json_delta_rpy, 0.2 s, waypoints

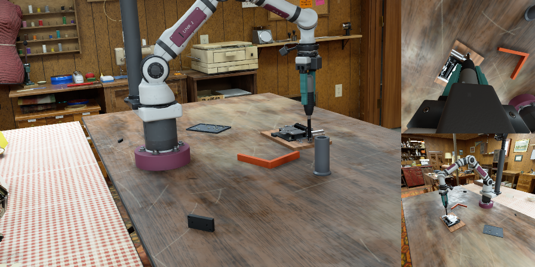R 465 -77 151, 0 -1 -100, -88 -47 1, 33. Camera -315 -1402 450, 29 92 -25, 95 -32 -7

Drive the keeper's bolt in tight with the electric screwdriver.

{"arm": {"position": {"x": -0.4, "y": 2.1, "z": -4.3}, "rotation": {"roll": 1.1, "pitch": 0.0, "yaw": 0.0}, "grip": 0.28}}
